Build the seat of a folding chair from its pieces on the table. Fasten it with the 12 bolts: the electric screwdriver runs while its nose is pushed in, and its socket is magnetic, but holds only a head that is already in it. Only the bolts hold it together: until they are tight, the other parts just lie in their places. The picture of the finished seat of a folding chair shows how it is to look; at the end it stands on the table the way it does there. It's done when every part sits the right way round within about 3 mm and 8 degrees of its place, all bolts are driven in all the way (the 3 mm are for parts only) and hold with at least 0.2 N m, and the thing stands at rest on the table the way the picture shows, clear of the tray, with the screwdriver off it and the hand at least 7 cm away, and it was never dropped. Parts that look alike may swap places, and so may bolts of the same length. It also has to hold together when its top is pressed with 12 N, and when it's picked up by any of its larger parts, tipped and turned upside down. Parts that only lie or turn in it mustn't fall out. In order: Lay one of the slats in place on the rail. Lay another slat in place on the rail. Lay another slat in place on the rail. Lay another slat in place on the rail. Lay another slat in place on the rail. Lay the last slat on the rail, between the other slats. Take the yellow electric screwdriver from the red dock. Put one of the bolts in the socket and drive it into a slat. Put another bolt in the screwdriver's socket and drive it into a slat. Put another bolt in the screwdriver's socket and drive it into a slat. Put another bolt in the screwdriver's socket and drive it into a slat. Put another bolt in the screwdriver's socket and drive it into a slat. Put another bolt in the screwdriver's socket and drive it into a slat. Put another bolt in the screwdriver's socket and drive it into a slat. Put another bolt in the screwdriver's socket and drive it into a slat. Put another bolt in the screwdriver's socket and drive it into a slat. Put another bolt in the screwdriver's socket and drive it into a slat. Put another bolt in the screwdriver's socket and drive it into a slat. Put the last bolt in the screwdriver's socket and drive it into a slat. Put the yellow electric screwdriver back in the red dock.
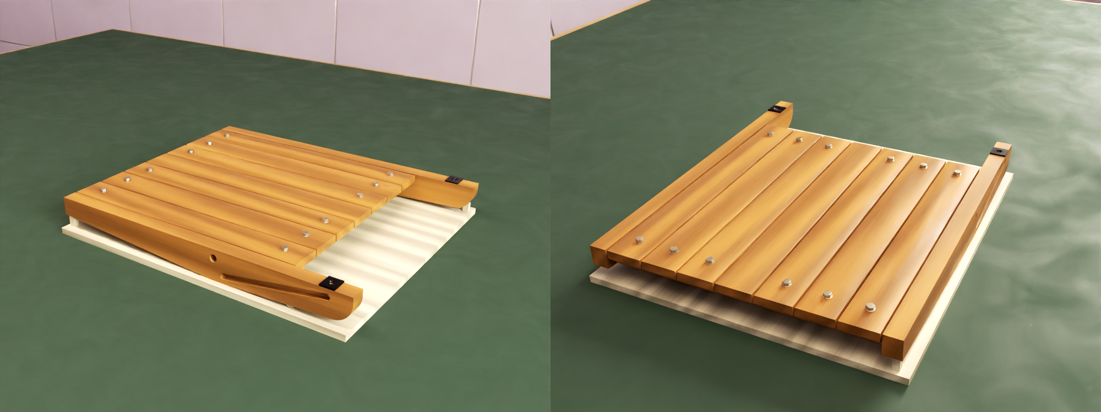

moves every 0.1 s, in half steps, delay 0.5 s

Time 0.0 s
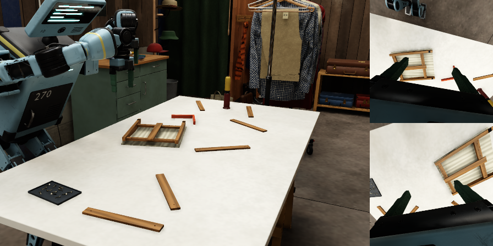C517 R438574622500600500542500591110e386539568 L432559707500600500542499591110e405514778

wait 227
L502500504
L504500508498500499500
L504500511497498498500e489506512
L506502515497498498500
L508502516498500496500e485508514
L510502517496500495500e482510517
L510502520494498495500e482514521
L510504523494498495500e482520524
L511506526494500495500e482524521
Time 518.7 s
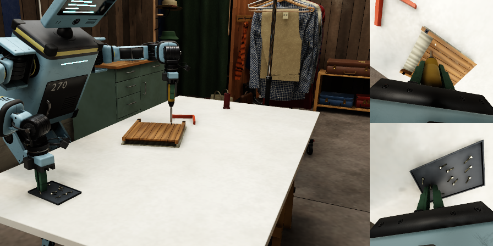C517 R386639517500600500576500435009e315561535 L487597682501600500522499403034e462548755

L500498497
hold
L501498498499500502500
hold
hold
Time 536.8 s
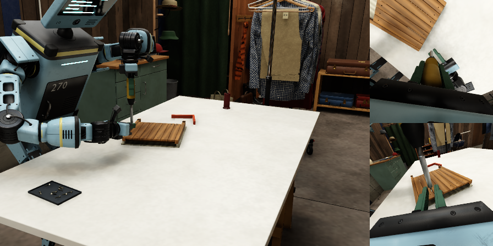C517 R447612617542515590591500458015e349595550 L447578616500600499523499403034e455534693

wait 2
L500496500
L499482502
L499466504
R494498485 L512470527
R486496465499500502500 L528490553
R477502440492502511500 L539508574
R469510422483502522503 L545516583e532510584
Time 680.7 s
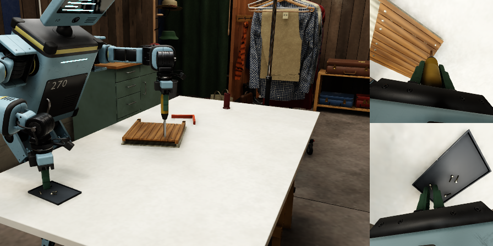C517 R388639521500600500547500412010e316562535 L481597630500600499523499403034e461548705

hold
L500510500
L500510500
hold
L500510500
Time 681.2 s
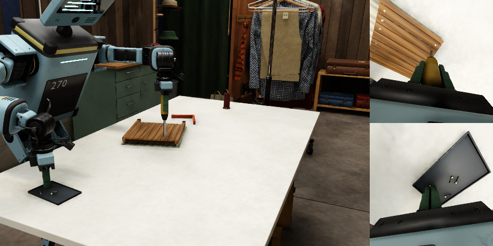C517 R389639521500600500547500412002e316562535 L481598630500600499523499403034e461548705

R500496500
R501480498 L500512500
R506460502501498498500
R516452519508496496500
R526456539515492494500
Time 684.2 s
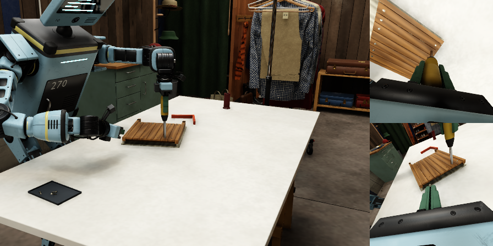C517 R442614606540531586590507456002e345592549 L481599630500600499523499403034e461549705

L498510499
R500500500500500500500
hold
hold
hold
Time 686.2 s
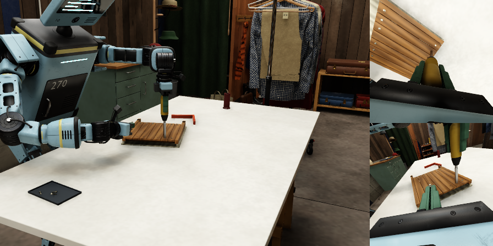C517 R448612616542515590591501458002e349598555 L481599630501600500526499404034e461548705

hold
hold
hold
hold
hold
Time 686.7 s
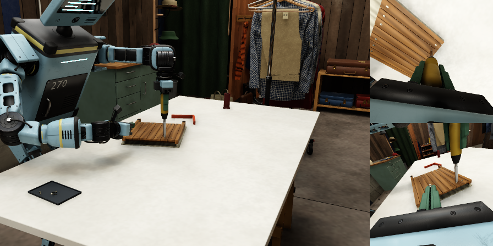C517 R448612616542515590591501458002e349598555 L481597630500600499530499405034e461548705

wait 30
L500492500
L498474499
L494460498
L480462493
L465466487500502500500e496476489
L442456477503504500500
L427444471500504500500
L421442469500506500500
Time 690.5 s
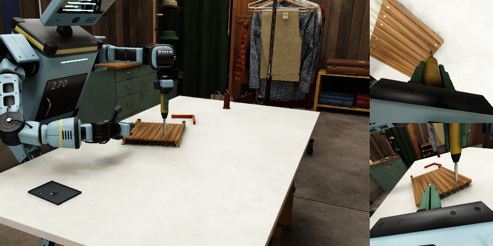C517 R448612616542515590591501458002e349598555 L481594630500600499530499405034e461546705

L423442473500506500500
L420444470500506500500
L424450471500506500500
L442464477e483474472
L464484485
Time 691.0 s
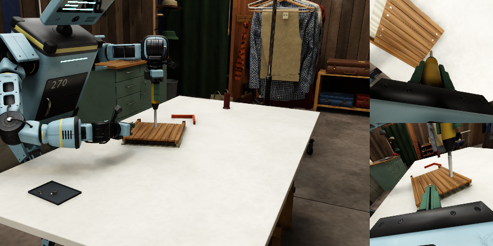C517 R448612616541515590591501458002e349598555 L465580624500600500527499404034e459539700

L483502492
L495508496499502502500
L501518498
L501518498
L500514497
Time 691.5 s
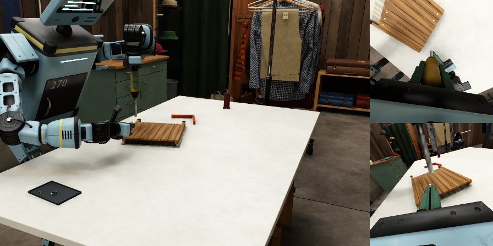C517 R448612616542516590591501458002e349599554 L448570617501600500523500403034e455533692

L498512499
L498510499
L500510500
L500508500
L500508500
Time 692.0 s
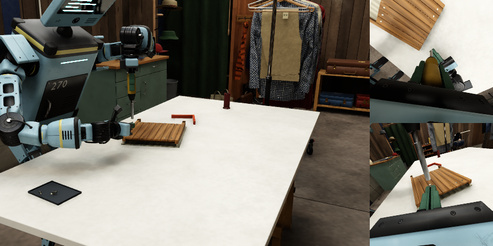C517 R448612616542515590591501458002e349598554 L448574616500600499523499403034e455535692

L498508499
R500496500 L498510499
R500494500501500498500 L498510499
L500510500
L500510500
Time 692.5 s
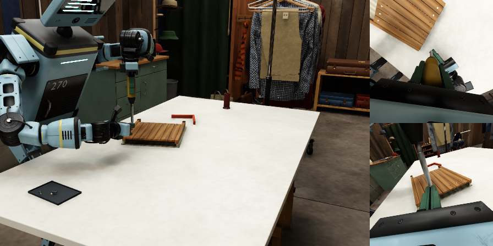C517 R448612616542516590591501458002e349598554 L448577616500600499523499403034e455537692

hold
hold
L500506500500500500500
hold
L499506502
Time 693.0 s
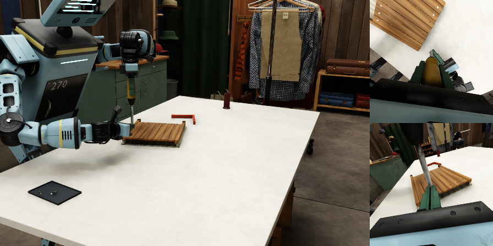C517 R448612616542516589591501458002e349598554 L447578616500600499523499403034e455538692

L499500502
L498496503
hold
L499502502
hold
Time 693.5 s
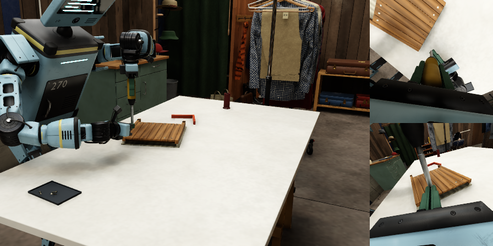C517 R448612616542516589591500458002e349598554 L447578616500600500523500403034e455538692

hold
hold
hold
hold
hold
hold
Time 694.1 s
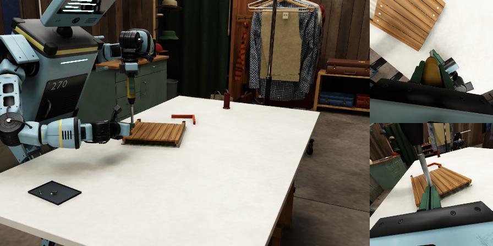C517 R448612616542516590591500458002e349598554 L447577616500600499523499403034e455537692

hold
hold
hold
hold
hold
hold
R500498500500500500514
R500498500500500500513
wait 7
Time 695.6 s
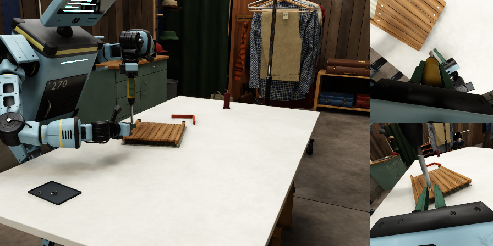C517 R448612616542516589591500458015e349598554 L447577616500600500523500403034e455538692

hold
L500490500
L502474501
R494500491 L509470504
R486498472 L525484516e507488518
R477502448496502509500 L545506526
R464510421486504525500 L562526534
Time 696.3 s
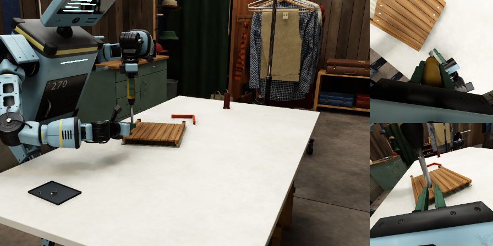C517 R448612616542516590591500458015e349598554 L447578616500600500523500403034e455537692

R455516407478506536500e461432449 L569538539
R453520403475508541500 L567542537
R453520403475512544503 L559542531
R448520402473514542500 L550538527
R448516402472516541497 L537526520
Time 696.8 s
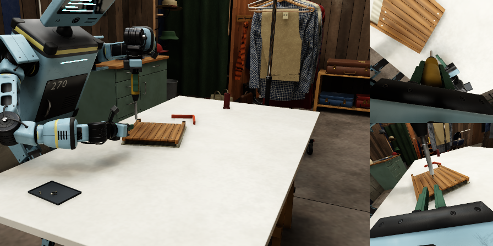C517 R443612606541523588590506456015e343594549 L456576622500600500523500403034e458537697

R452518404472516541500 L522516514
R455522404471518538500 L511506508
R454524401473522537500e482458487 L505500504
R451520399471524536500
R449516395469524534500
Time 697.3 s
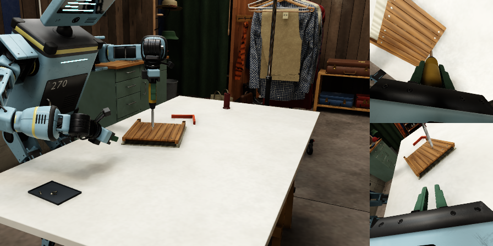C517 R429618579535558573577527442014e333576539 L471587630500600499523500403034e461543706

R448516396468524533503
R448516396467526531500
R448516399465528527497
R445512399464530525500
R446508405465528524500
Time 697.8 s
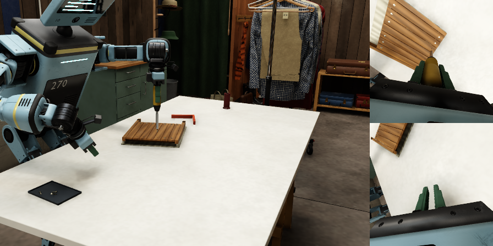C517 R418623554524583551555532422014e328566536 L473588631500600500523500403034e462544707

R453508415470524520500e492486497
R466508432475520514500 Le500494500
R479504454483514510500
R489500474489508504500
R494502491
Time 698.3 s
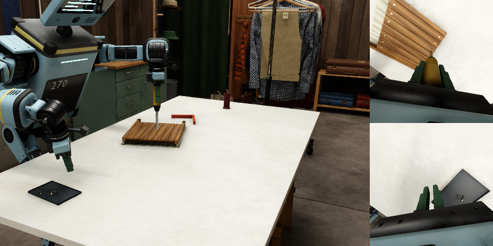C517 R403627526509598517525515404011e324562535 L473588631500600500523500403034e462544707

hold
hold
hold
hold
hold
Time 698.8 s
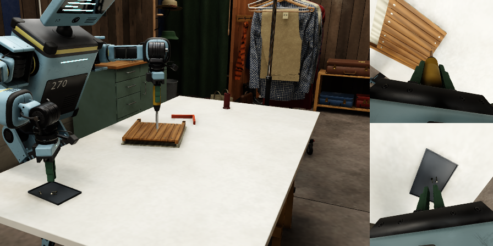C517 R396628512500600500510500401011e323560535 L473588631500600500523500403034e462543707

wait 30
R503504502497492500500
R508512503494478498500
R514520505491464496500
R518528503486452495500
R518530503485452496500
R513526502488462496500
R507522500492476497500
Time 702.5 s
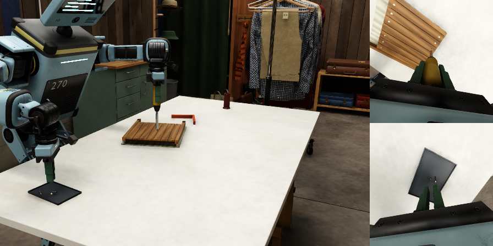C517 R397628513500600498515498401011e323560535 L473588631500600500523500403034e462543707

R500518500
R500514500
R500510500500500500500
hold
hold
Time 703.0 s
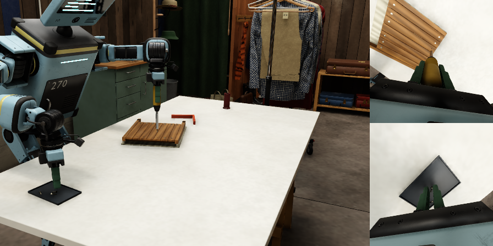C517 R401636513507599488551486415011e323563535 L473588631500600500523500403034e462543707

R499500502500500500496
hold
R500500500
hold
R500500503
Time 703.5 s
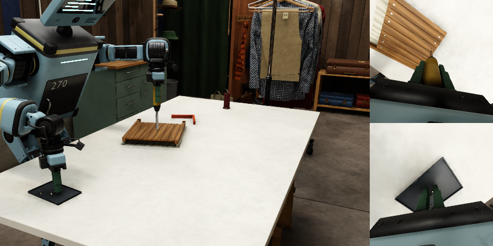C517 R401638513507599488552486416011e324564535 L473588631500600500523500403034e462543707

R501500508
R499500512
R499500512
R498500506
hold
R500500500500500500504
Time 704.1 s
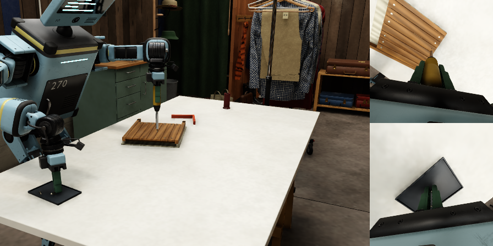C517 R401638514507599488552486416006e324564535 L473588631500600500523500403034e462543707

hold
R499494502
R500484503
R497474500504514501500
R491470498509536502500
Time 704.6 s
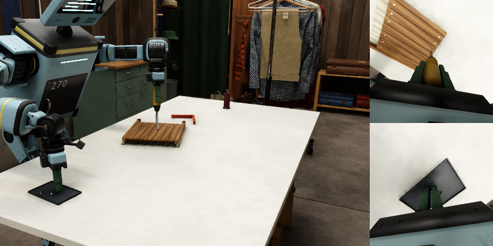C517 R401638516507599488552486416010e323564535 L473588631500600500523500403034e462543707

R485468496513552502500
R481470496516558505500e500486497
R482474497514550505500
R490482497509536504500
R494490498505520504500
